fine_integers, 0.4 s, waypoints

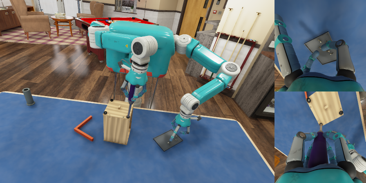R 519 13 329, -5 -11 -99, -25 96 -9, 25, tips 0 -19 123, 18 0 123, 0 19 122, -19 0 123. L 418 295 51, 0 -1 -100, 58 82 0, 12, tips 0 12 111, 97 0 108, 0 -13 111, -96 0 108. Base. Camera 1038 39 695, -83 -1 -55, -9 99 11
51868,1339,32879,3855,-30479,1547,2484,0,-1933,12254,1842,0,12284,0,1890,12199,-1909,0,12305,41831,29458,5138,9473,29926,-83,1180,0,1235,11092,9650,0,10827,0,-1285,11140,-9583,0,10843,0,0,0

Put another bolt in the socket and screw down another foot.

51636,726,32698,3887,-30719,924,1010,0,67,11159,-1042,-300,10512,-100,-803,10612,1104,0,10499,41915,29461,5117,9476,29939,-90,1188,0,1212,11170,9602,0,10837,0,-1217,11133,-9546,0,10893,0,3,-4
